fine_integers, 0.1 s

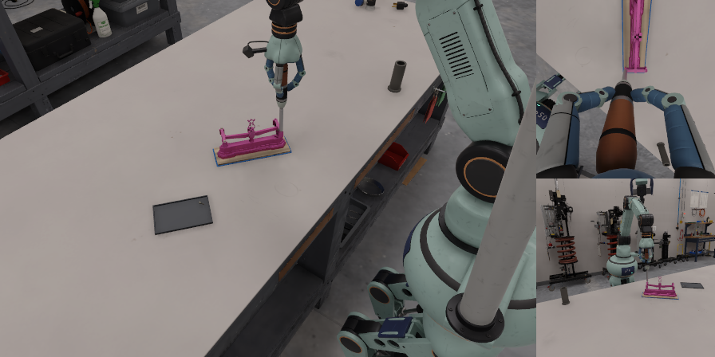R 509 -84 227, -1 3 -100, 38 -92 -3, 22, tips 0 -25 144, 15 7 142, -14 7 142. Base. Camera -14 659 836, 42 -54 -73, -79 -61 -1
50940,-8356,22675,-30529,-6022,123,2225,0,-2487,14422,1501,731,14210,-1421,697,14159,0,0,0

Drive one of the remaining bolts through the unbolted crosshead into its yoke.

50887,-8279,22235,-30537,-6020,151,715,0,215,13015,-501,-857,12630,760,-1099,12289,15,-2,1
